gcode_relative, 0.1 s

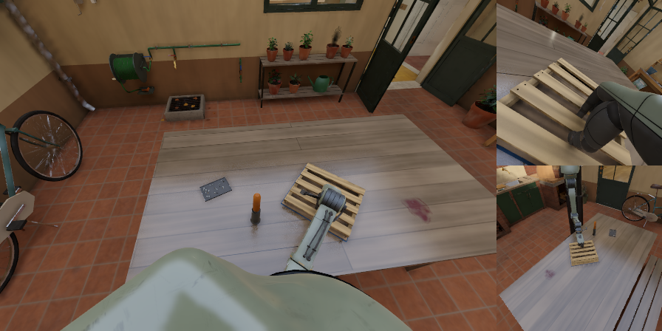R 619 169 55, 1 2 -100, 97 23 2, 18, tips 20 30 149, 20 81 150, 8 54 78, -14 51 69. Base. Head 50 50. Camera 80 59 845, 41 49 -77, 76 -64 0

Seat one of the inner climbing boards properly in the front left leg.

G91 G1 X0.0 Y0.0 Z0.0 A0.0 B0.0 C0.0 S23.1
M100 (thumb) 0.0 -1.7 0.0
M100 (index) 0.0 2.3 0.0
M100 (middle) 0.0 -0.5 2.8
M100 (ring) 0.0 -0.2 2.3
